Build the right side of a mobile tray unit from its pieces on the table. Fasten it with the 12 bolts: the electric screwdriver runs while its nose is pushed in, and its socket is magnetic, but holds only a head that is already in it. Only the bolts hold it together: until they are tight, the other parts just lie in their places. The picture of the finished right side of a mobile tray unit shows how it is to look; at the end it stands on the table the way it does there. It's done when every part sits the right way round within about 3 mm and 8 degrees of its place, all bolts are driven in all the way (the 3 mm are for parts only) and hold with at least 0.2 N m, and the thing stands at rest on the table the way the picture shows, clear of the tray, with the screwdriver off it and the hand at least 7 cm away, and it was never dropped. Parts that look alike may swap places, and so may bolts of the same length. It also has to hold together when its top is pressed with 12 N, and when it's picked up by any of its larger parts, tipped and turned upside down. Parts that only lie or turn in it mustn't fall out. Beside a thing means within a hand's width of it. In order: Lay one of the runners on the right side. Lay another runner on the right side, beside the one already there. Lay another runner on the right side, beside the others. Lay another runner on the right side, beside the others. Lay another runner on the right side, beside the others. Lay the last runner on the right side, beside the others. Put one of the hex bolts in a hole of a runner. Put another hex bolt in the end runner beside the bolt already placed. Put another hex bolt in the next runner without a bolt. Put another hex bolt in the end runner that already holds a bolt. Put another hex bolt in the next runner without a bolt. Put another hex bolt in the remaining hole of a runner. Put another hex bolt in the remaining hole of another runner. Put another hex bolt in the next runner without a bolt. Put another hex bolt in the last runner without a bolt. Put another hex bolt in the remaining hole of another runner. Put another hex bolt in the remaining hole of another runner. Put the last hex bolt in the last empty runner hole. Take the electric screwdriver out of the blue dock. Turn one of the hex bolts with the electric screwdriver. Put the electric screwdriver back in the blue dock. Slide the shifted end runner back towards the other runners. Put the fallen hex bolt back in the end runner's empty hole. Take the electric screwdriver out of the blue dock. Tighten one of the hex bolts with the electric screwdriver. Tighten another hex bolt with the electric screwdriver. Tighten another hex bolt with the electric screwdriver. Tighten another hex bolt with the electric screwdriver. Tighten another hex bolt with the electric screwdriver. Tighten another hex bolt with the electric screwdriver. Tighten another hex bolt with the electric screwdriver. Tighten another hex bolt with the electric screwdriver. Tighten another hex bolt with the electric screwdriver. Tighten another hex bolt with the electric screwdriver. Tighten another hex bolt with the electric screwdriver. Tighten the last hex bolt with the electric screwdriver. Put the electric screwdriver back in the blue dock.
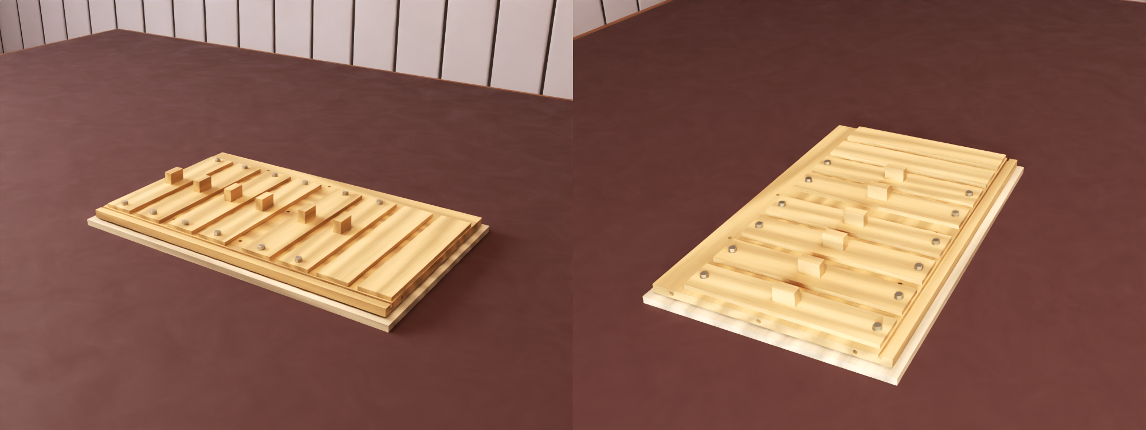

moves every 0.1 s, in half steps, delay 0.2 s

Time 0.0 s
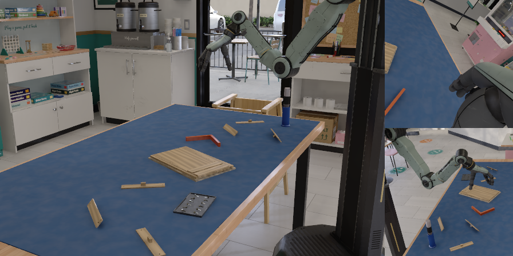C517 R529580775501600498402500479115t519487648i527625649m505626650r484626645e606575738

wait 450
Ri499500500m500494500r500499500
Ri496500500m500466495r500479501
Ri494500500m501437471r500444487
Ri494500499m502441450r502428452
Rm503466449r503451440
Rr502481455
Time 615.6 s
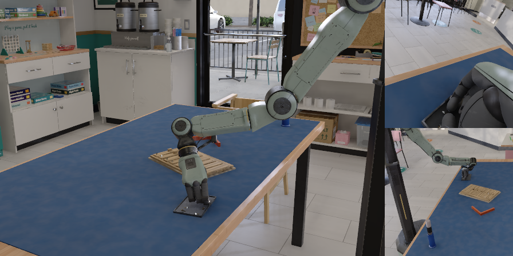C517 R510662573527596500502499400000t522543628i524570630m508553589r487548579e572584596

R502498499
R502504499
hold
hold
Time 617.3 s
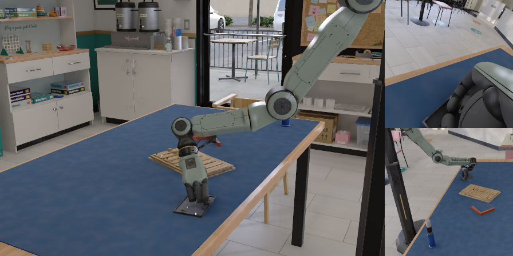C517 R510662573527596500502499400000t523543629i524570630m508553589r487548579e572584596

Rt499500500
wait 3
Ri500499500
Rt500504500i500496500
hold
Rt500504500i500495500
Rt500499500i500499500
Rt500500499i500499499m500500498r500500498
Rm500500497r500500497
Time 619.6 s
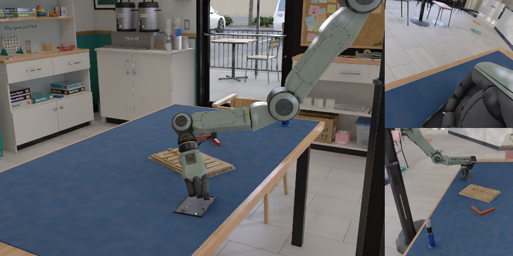C517 R510658573527596500502500400000t522546628i525566631m508553585r487550575e573585596

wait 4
R499498503
R500496513500504504500
R499494529500506509500
R499488549501508515500
R499482567501512521500
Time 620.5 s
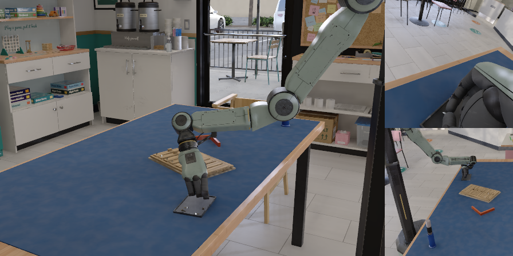C517 R510657574525597500500500400000t522546628i525566631m508553585r487550575e574586596

R497480581501516526500
R494480589502518528500
R496484593503518530500
R496488593506516531500
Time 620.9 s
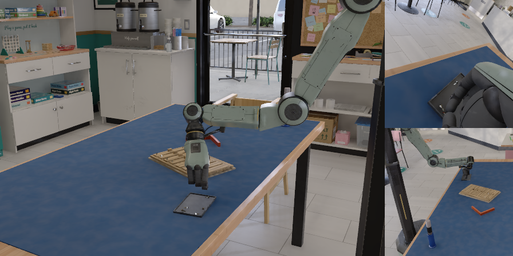C517 R509654588510600499491500400000t522546628i525566631m508553585r487550575e585591600

R494492594508518530500
R493494592508518530500
R493496592509518529500
R492494595509518529500
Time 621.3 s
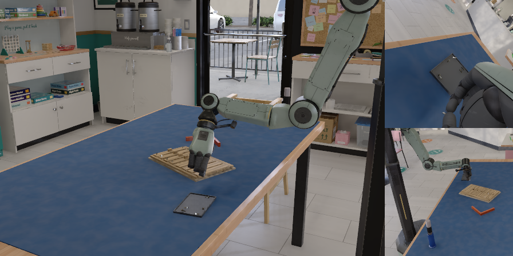C517 R507651609487599502478499403000t522546628i525566631m508553585r487550575e596594604

R494496594511518528500
R493496592514518529500
R491498588514518529500
R491498588514518529500
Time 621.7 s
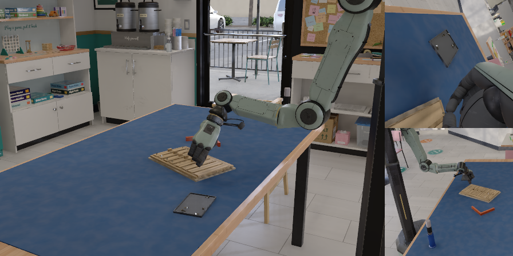C517 R505650630467593512465499406000t522546628i525566631m508553585r487550575e603596606

R491498588516518528500
R490500591516520528500
R489502592517520527500
R488504590518518524500
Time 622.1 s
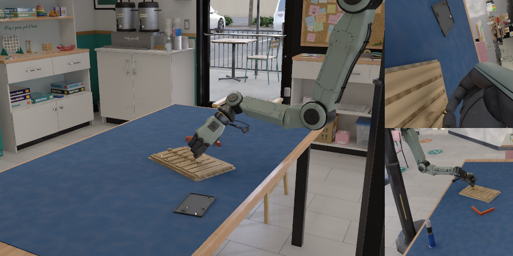C517 R503649650450582527452500412000t522546628i525566631m508553585r487550575e607597608

R488506590518518524500
R487510584517518523500
R491514569516514519500
R493518550511510515500
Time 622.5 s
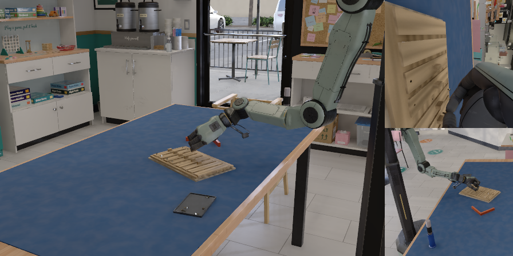C517 R501649671440567544441500420000t522546628i525566631m508553585r487550575e608596611

R496520529508506507500
R499520512504504503500
R499514503
R500508500
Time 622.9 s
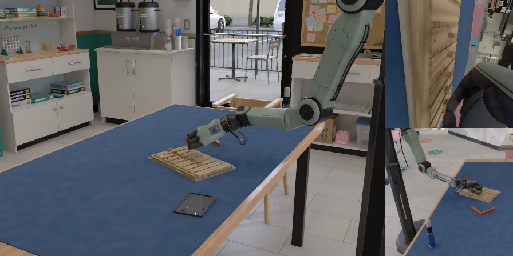C517 R499652683437556554435500424000t522546628i525566631m508553585r487550575e606595615

R500504500
hold
hold
hold
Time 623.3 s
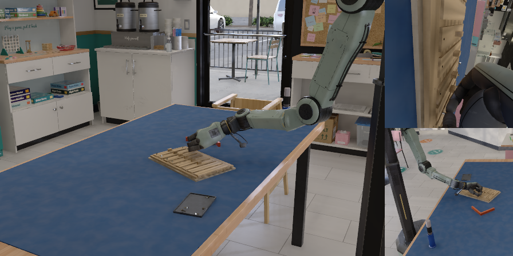C517 R499655684438556555434500425000t522546628i525566631m508553585r487550575e606595615

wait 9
R499504498
R501508497
hold
hold
hold
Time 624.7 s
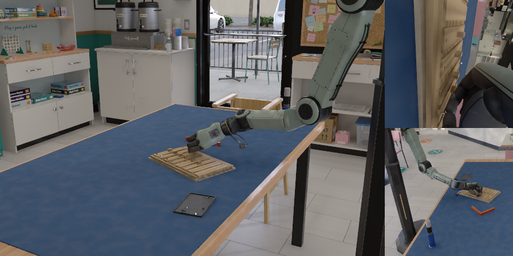C517 R499656684438556555434500425000t522546628i525566631m508553585r487550575e606595616

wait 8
R501500502
hold
hold
hold
hold
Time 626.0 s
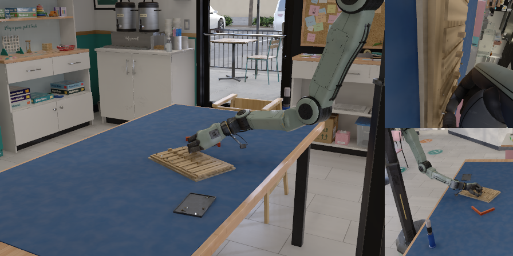C517 R499656684438556555434500425000t522546628i525566631m508553585r487550575e606595616

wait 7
R500502500
R500504500
R500504500
R500504500
hold
hold
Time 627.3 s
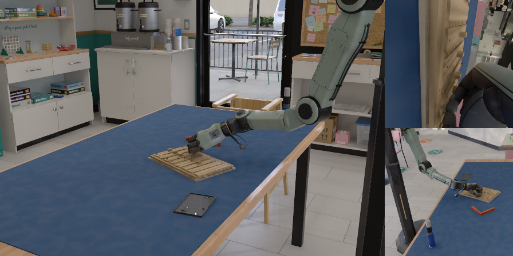C517 R499656684438556555434500425000t522546628i525565630m508553585r487550575e605595616

hold
hold
hold
Rt500501500i500499500
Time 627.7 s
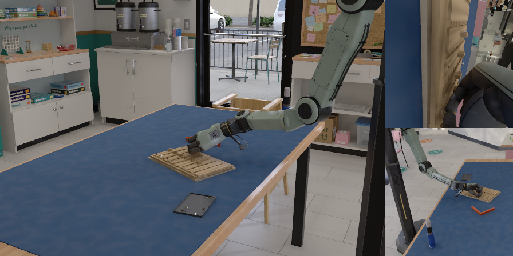C517 R499657684438556555434500425000t522546628i525565630m508553585r487550575e605595616

Rt500499500i500501500
hold
Rt500498500i500502500
Rt500497500i499503500m500500502r500500501
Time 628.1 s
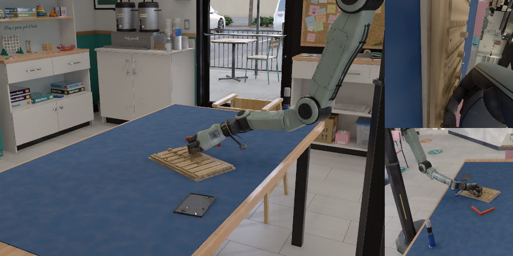C517 R499657684438556555434500425000t522546628i525565630m508553585r487550575e605595616

Rt500498500
Rm500500503r500499503
Ri500501500r500499503
R502496499m499500502r500499503
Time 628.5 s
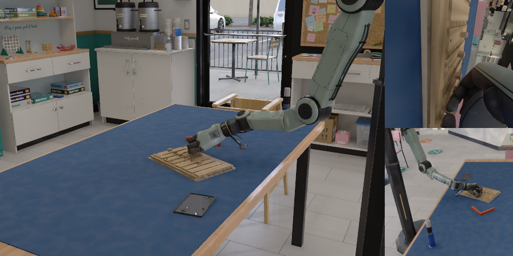C517 R499657684438556555434500425000t522543628i524569630m508553586r487549575e605595616

R502492499m499500502
R502488499r500500501
R504484498501500502500m500500501
R503480496
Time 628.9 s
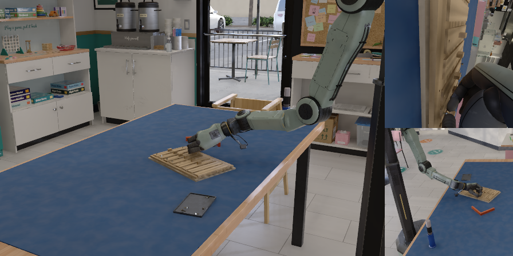C517 R499656684438556555434500425000t522543628i524569630m508553589r487548579e606595616

R503480496
R503486496
hold
hold
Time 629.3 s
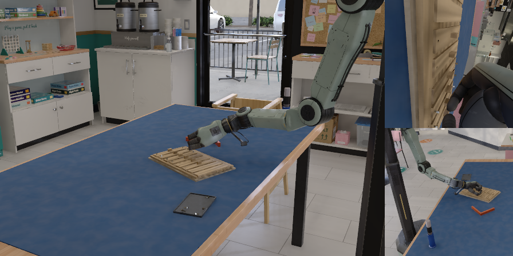C517 R500652683437555555434500425000t522543628i524570631m508552589r487548579e607596614

hold
hold
hold
hold
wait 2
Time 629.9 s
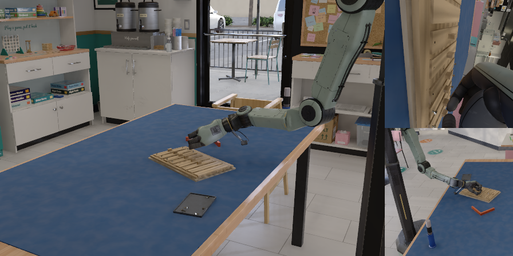C517 R500651683437555555434500425000t522543628i524570631m508552589r487548579e608596613

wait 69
R500498491498496496500
R502496477497492495500
R502494457494488492500
R502494439492482488500
R503492423490476485500
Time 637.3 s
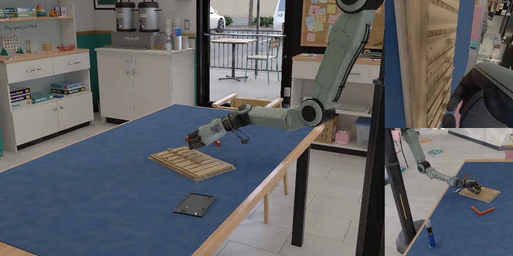C517 R500651679437558551437500422000t522543628i524570631m508552589r487548579e608596613

R504492412487474482500
R504494407488472479500
R504496407490470478500
R503498408490470478500
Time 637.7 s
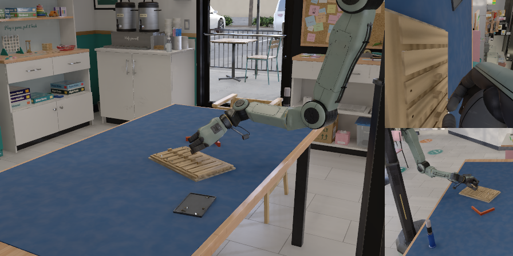C517 R501649661437569535452500412000t522543628i524570631m508552589r487548579e609597610

R503500408490472478500
R503504408491472477500
R503504408493470477500
R499502405493470477500
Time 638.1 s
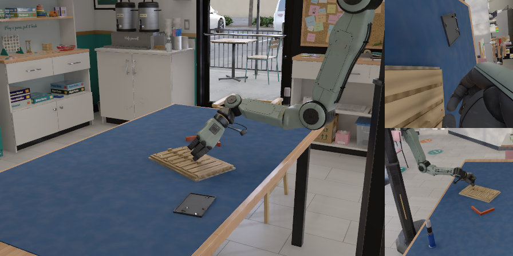C517 R502650640444581517472501404000t522543628i524570631m508552589r487548579e606597608

R497500402495472476500
R498500403498472477500
R500502402498470477500
R500502402500470476500
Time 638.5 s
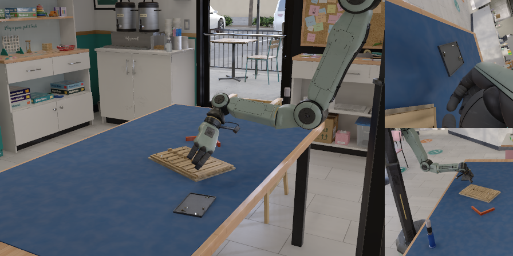C517 R502650619457590504493501400000t522543628i524570631m508552589r487548579e601596606

R495500402500472476500
R497502402500472478500
R500502402503472479500
R503504403505472478500
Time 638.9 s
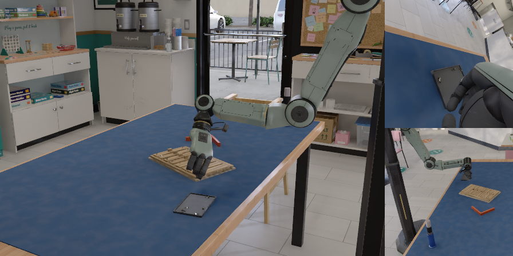C517 R502651598474596497515501401000t522543628i524570631m508552589r487548579e591593603

R503510403507472477500
R502514402507472477500
R503518403508472479500
R503518414507476483500
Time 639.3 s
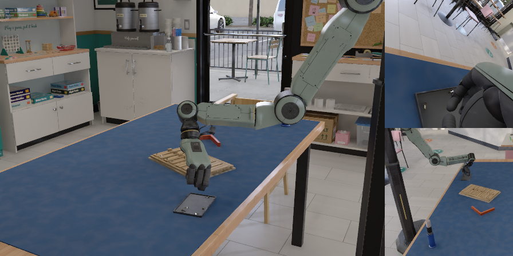C517 R503653576492600498536501407000t522543628i524570631m508552589r487548579e579588597

R503514428507480486500
R501508451504486489500
R499504470502492495500
R498502487501496497500
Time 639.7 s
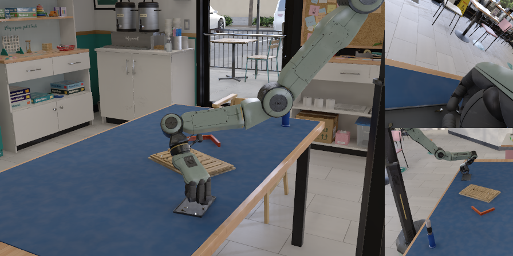C517 R503656559505600503552500415000t522543628i524570631m508553589r487548579e565579587

hold
R500500500498500501500
hold
hold
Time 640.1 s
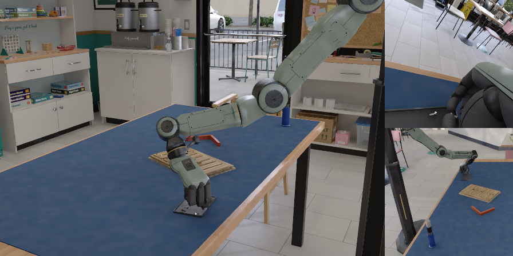C517 R503657556507600504554500416000t522543628i524570631m508553589r487548579e561576584

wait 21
R503502501
R510508506
R514514511
R514518511
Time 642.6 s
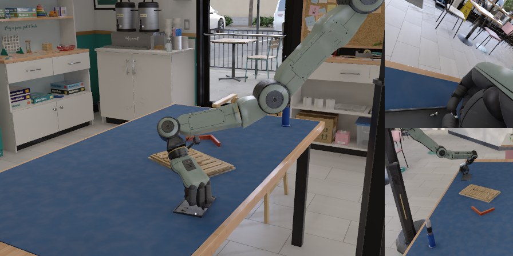C517 R504657556507600504554500416000t522543628i524570631m508553589r487548579e561576585

R508516512
R500510513
R493504512
R491502513
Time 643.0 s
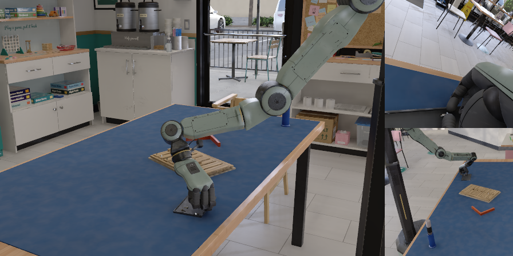C517 R506661559507600504554500416000t522543628i524570631m508553589r487548579e563578586

R490500516
R490498516
R490494511
R495488507
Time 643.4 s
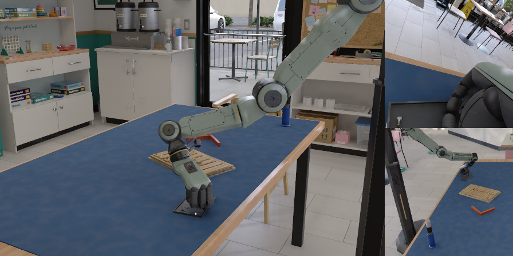C517 R504661562507600504554499416000t522543628i524570630m508553589r487548579e561576587

R497484504501506497500
R496486502501518493500
R494492501500526491500
R493496499499530489500
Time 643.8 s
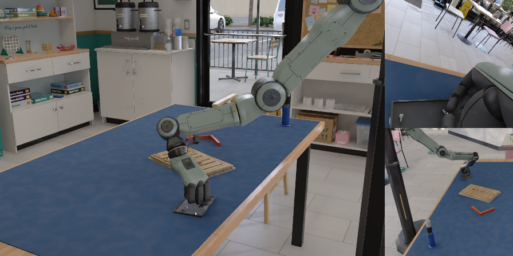C517 R503658564508600504551499414000t522543628i524570630m508553589r487548579e560575588

R495498498499532489500
R496498500499532489500
R496498500499532489500
R493498499499532489500
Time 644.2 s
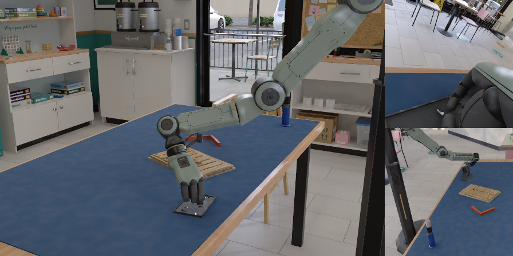C517 R502657563517599501529495404000t522543628i524570630m508553589r487548579e560575590

R494498501499528489500
R496498500500524491500
R497500499500518496500
R500500500499508498500
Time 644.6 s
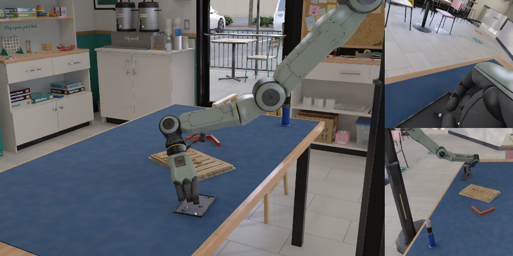C517 R501657563525597495506494400000t522543628i524570630m508553589r487548579e561576593

hold
hold
hold
hold
hold
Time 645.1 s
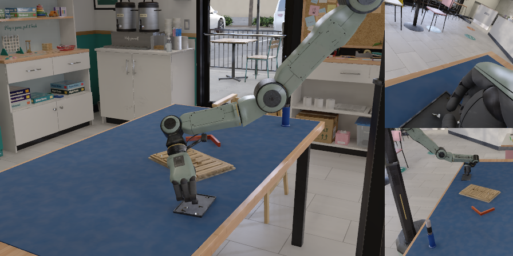C517 R500657563526596494500493400000t522543628i524570630m508553589r487548579e562577593

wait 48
R504502498500496500500
R507506497500492500500
R512512497500486500500
R516516497500480500500
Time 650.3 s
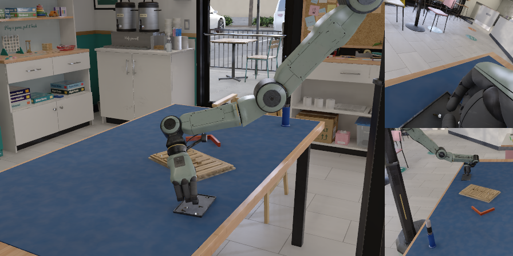C517 R501657563526596494503493400000t522543628i524570630m508553589r487548579e562577593

R512516497502482499500
R506514499502490499500
R504512498500494500500
R502508499
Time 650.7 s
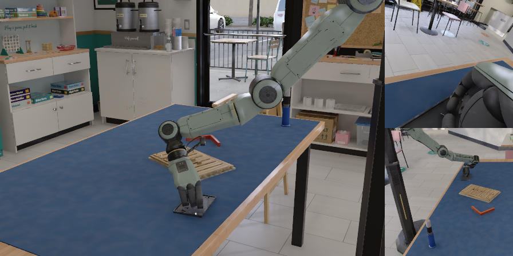C517 R504660562527596498515494401000t522543628i524570630m508553589r487548579e558574592

hold
hold
R500502500
Rt501499501
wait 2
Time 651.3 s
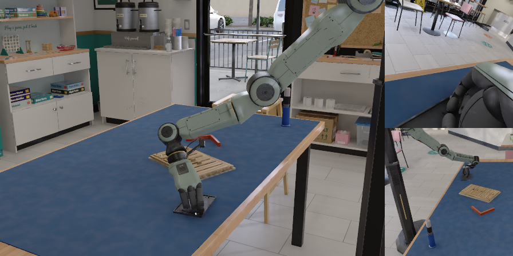C517 R504662562527596498517494402000t522544628i524570630m508553589r487548579e556572591

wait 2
Rt500502501i500497500
Rt500504500i501495500
hold
Rt500504500i501495500
Rt500500499i500499499m500500499
Rt500500499m500500497r500500498
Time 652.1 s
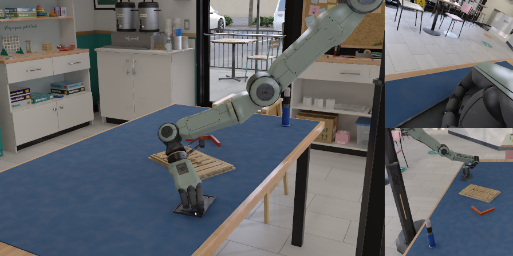C517 R504662562527596498517494402000t523546628i525566631m508553589r487548579e556572591

Rm500500496r500500497
R500498500r500500497
R500496500m500500498r500501498
R500496500r500501498
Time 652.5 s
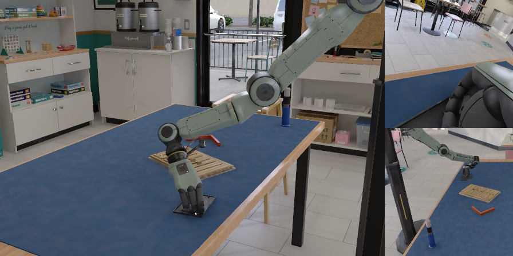C517 R504662562527596498517494402000t522546628i525566630m508553587r487548578e556572591

R500494500m500500499
R500490500
R500488500
R502484499
